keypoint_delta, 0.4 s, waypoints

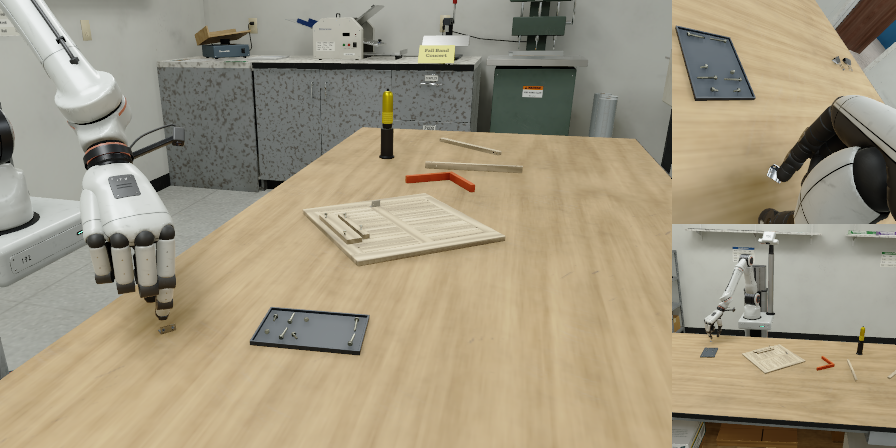R -262 371 720, 0 100 0, 52 0 -85, 20, tips 22 38 177, 22 95 178, 9 62 105, -14 57 94, -30 56 84. Base. Camera 1167, 0 34 94, 100 1 0

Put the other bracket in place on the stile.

R505507494502500496497500504t500500500i499500501m500500500r500500500l500500500
